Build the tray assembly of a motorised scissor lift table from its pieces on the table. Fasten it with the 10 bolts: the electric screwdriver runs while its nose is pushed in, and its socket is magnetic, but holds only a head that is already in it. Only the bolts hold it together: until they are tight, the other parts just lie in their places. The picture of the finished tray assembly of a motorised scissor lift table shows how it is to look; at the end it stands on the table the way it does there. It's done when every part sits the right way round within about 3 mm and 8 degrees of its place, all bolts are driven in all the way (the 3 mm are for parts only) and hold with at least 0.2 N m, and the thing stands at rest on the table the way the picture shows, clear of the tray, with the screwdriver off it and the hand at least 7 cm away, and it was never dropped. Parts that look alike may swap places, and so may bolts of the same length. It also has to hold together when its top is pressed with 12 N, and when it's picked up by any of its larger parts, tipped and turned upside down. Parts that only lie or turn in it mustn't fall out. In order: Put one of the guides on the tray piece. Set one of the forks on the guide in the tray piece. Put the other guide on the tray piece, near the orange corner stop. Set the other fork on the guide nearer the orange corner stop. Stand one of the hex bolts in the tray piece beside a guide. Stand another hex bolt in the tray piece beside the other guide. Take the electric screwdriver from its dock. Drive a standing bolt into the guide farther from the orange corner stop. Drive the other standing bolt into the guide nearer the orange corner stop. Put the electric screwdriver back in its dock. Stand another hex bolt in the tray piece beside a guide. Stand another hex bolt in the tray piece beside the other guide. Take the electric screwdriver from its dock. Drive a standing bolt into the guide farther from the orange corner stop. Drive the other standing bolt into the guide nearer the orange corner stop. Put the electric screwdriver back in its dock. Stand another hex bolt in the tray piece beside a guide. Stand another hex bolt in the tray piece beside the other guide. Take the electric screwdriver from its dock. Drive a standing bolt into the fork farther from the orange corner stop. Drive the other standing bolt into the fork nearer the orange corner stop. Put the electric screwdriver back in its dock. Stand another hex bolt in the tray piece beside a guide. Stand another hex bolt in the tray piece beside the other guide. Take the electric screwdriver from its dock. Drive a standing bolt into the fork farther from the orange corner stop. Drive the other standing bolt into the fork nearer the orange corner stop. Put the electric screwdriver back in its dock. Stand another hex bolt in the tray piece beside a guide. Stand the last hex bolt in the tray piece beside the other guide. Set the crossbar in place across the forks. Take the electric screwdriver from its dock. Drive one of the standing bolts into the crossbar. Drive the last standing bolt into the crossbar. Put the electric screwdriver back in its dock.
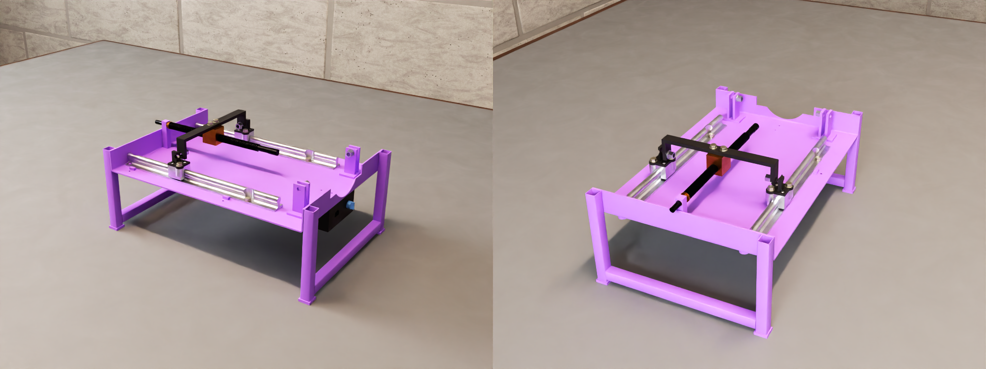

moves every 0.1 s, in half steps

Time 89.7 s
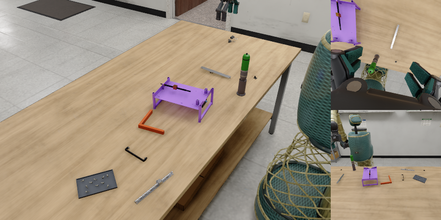C538 R575643621500600500560500580112e686547594

hold
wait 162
R500502500e496488501
Re491480503
Re491474503
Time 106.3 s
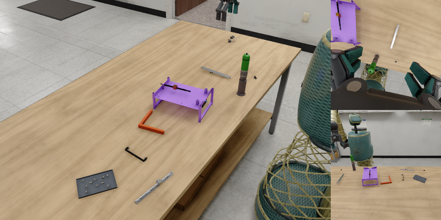C538 R575643622500600500560500580112e685545594

Re491474503
Re489470503
Re487468504
Re487466504
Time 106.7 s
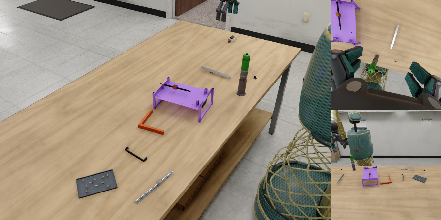C538 R575643621500600500560500580112e683538595

Re484464504
Re483462505
Re483464505
Re484466504
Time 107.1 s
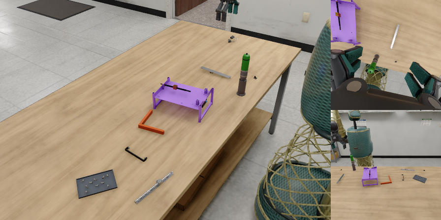C538 R575643621500600500560500580112e679530596

Re484468504
Re486470505
R500498500e487474504
Re489478503
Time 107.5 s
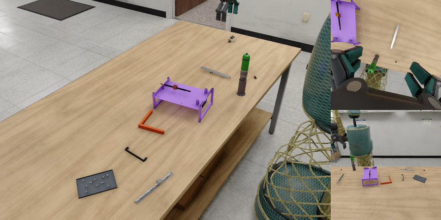C538 R575643622500600500560500580112e676524597

Re491482503
hold
Re496492501
hold
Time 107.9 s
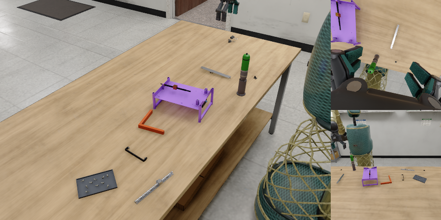C538 R575643622500600500560500580112e674521598

hold
hold
hold
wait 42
R501498501
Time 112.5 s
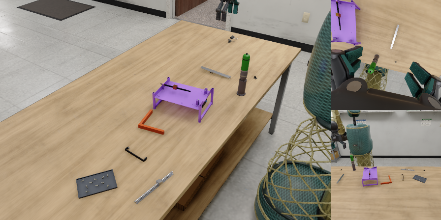C538 R575643622500600500560500580112e674521598

R500498506 B498500503
R497500508500502500500 B496500506
R496500513 B494500509
R495500518500502500500 B492500513
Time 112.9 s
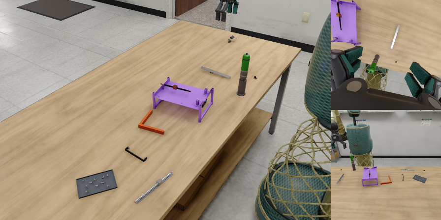C538 R575643621500600500560500580112e674521597

R495500524500504500500 B490500516
R495498530500504500500 B489500517
R496498537500504500500 B488500519
R498500544501506501500 B487500521
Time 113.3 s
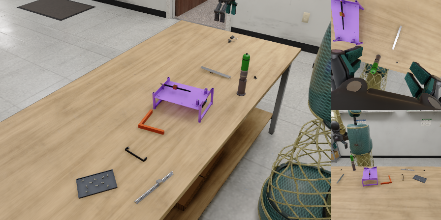C538 R572643618500600500558500582112e673522597

R499500545501508501500 B486500522
R502500545500508500500 B486500522
R503498547500508500500 B486500522
R503500552501508499500 B486500521
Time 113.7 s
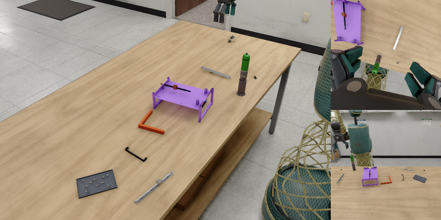C538 R571643616500600500557501582112e672523595

R506500550501508499500 B487500520
R508500545500508500500 B489500518
R508500543500506500500 B490500516
R508500540501506501500 B491500513
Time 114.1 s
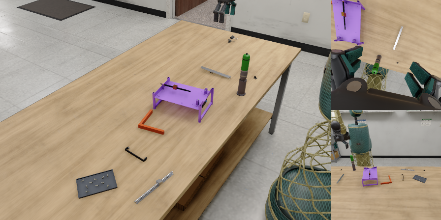C538 R572643616500600500557500582112e673524595

R509500536501506501500 B493500510
R511498529500506500500 B495500507
R509500521
R510502516500502500500
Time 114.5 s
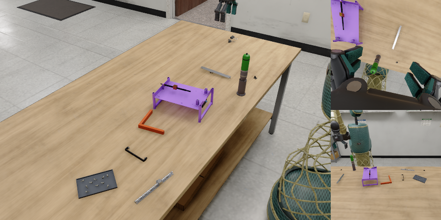C538 R573642618500600500558500581112e674524596

R508500511501502499500
R507500507501502499500
R503500503
R501500501
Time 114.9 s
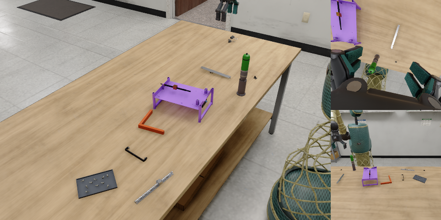C538 R575643621500600500559500580112e675524596

hold
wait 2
R499500499
hold
R500500500
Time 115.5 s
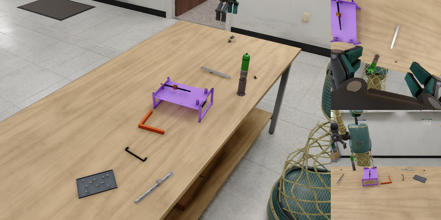C538 R575643621500600500560500580112e675524596

hold
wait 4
R501500499500498500500
R500504500500494500500
R500512503500486500497
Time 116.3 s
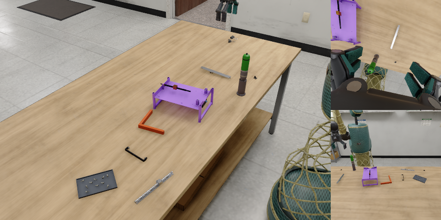C538 R575643621500600500557500582112e675524597

R499520504500478500507
R500526506500470500490
R501532507500462500496
R501540510500452500491
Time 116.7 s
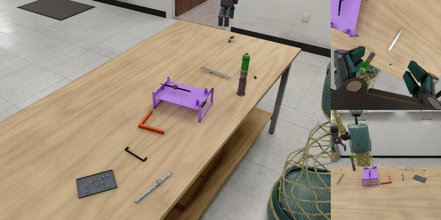C538 R575650623501600500533499594104e674526604

R500548511500444500500
R498554513499440501495
R497556514499436501500
R495556515500434500496
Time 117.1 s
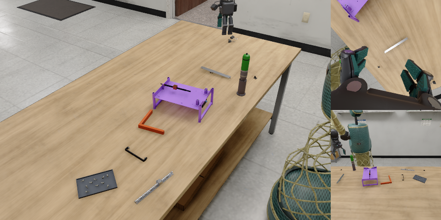C538 R575662626500600500485500599090e672533619

R497556514500434500500
R498556513500436500495
R501554513500436500500e492544566
R500554514500436503495
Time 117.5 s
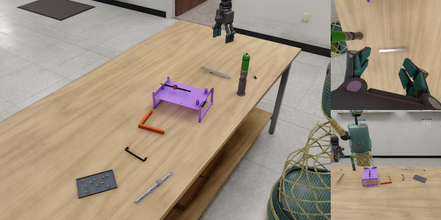C538 R574675629501600500439500579079e669542634

R500556514500436503500
R498556513500434500496
R497552511500434500500
R498554513500436500495
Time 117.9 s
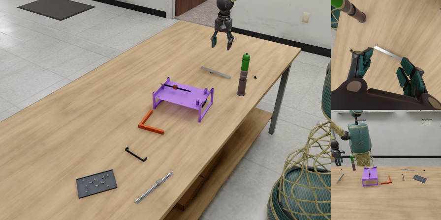C538 R574687632500600500408500539068e666553646

R501556513500436500500
R501556513500436500495e492554552
R498554510499434501500
R498554513499434501495
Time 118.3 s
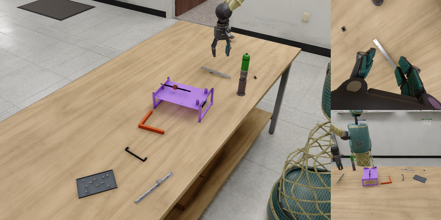C538 R574698635501600500400501496062e664565657

R500556514501434501500
R500556514501436501495
R498556513500438500500
R498552513500442500497e495554532
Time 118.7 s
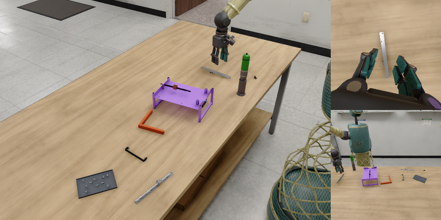C538 R574712638501600500417501444047e662576665

R500546511499448501500
R500536508499458501497
R500528506501466501500
R497520503501476501500
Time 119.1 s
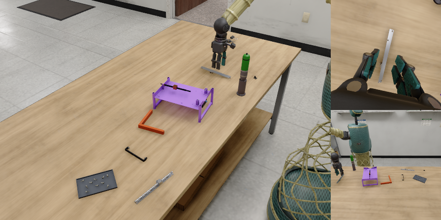C538 R574720640500600500439500421044e661585669

R499512501500484500500
R499504501500492500500
R500502500
R500500500500500500500
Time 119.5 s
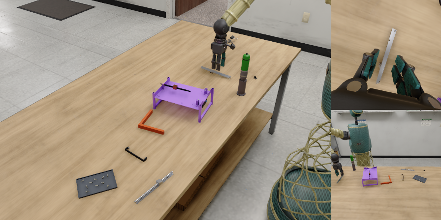C538 R573722640500600500443500418044e661587670

hold
hold
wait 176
R500496497
R499494499500500500503
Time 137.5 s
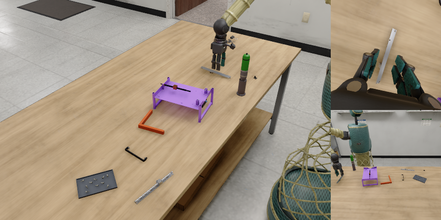C538 R573721640500600500443500418045e661587670

R496490501499500496503
R493488504499502490493
R484488507498504483500
R476492509498506477497
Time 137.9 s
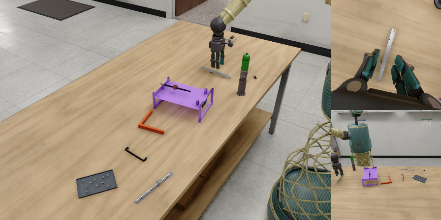C538 R572719641508600499442503419041e658588669

R469494514498508469500
R464494515497508462496
R457498519495510455500e413564459
R454504522495512449497
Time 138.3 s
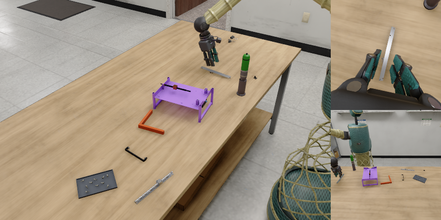C538 R564717645535594494439517423035e643598663

R457512522498510449500
R460514519500508453497
R466518516501508463500
R473522515501506469500
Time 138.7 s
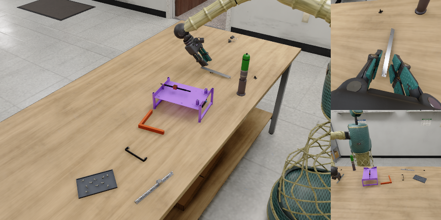C538 R555720650563576488442536426029e623618649

R481526512502502476500
R486528508503500483500
R491522503503500492500
R497516500
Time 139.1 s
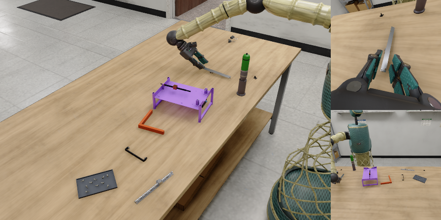C538 R551726651573567487447543427029e615633641

R500512500
R500508500500500500500
R500504500
hold
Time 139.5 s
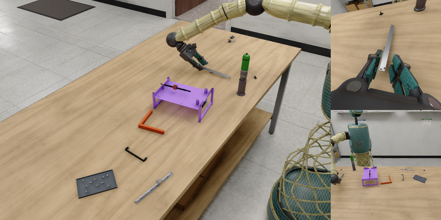C538 R551727651573567487447543427029e615634641

hold
hold
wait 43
R501500501
R503504506
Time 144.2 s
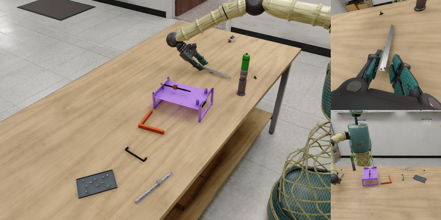C538 R551728652573567487447543427029e615634641

R503506509
hold
hold
R501500499
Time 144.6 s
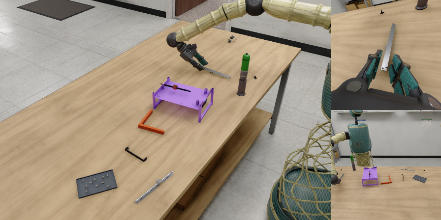C538 R552728653573567487447543427029e615635641

hold
hold
R500500500500500500470
hold
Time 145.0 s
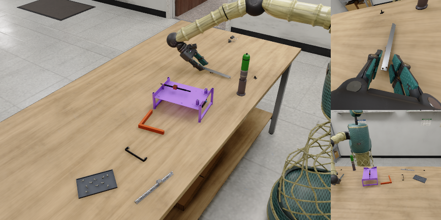C538 R552729653573567487447543427022e615635641

hold
hold
hold
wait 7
R501496499499500501500
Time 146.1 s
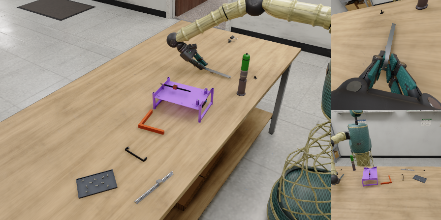C538 R552729653573567487447543427014e615635641

R501490499497500506500
R504480499494500511500
R507470499490500518500
R514460497487498527500
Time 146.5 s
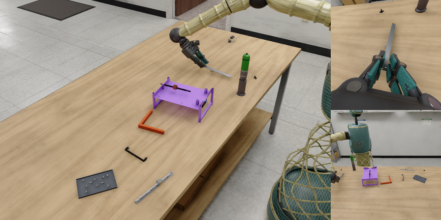C538 R553725653567573484444536425014e619627647

R518452496487498532500e574416574
R524442493489498538500
R526432489494500542500
R526428484501506541500
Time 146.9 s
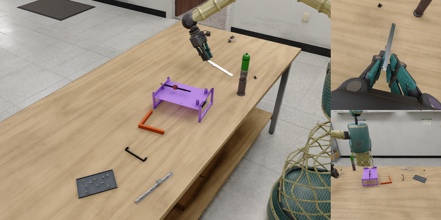C538 R558711651541589480437512423014e638607662

R527426479508512540500
R527436476515520536500
R523446475522530529500
R519454476526540522500
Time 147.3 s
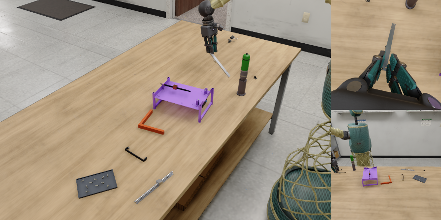C538 R564698646514598489422505437014e657585668

R512460478525548517500e530420465
R510466479524554513500
R512472480522556509500
R507474482523560506500
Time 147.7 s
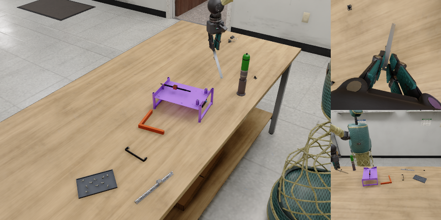C538 R566692642504600503405504470014e662567657

R506478483523562503500
R503478486521562499500
R503480489520562498500e462458412
R502482490521562496500
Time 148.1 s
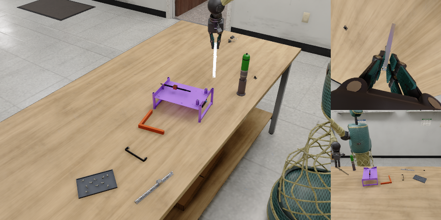C538 R567687639509598518403504524014e655554638

R503484492521562493500e455480418
R502486493519562490500
R504488496517562489500
R507490499517562486500
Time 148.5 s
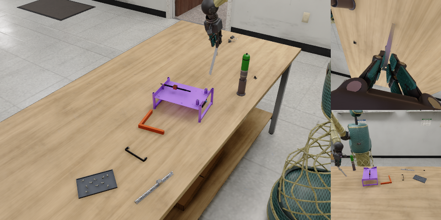C538 R568684638524594523422504562014e645552621

R506490500516562485500
R506492500512562483500
R507496502510560482500
R508498503507560482500
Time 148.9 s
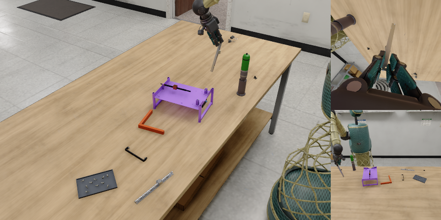C538 R569683638547587514466504594014e635556613

R511498500505562479500e467540509
R513500499503562477500
R514508503502560476500
R517514503498558474500
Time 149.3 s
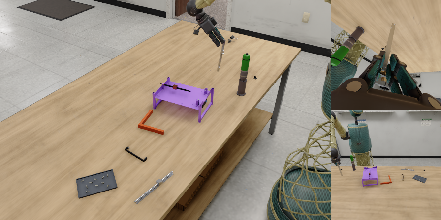C538 R572683638562577489513504599014e629565616

R520518500493556473500
R520520500492552472500
R518522499493544473500
R516522496493534476500
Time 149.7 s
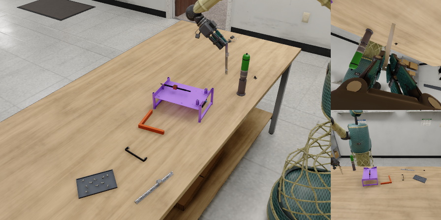C538 R576688638568563461549502587014e625576624

R513520496492526480500
R510516499493520484500
R507512499496512490500
R504506496499506496500
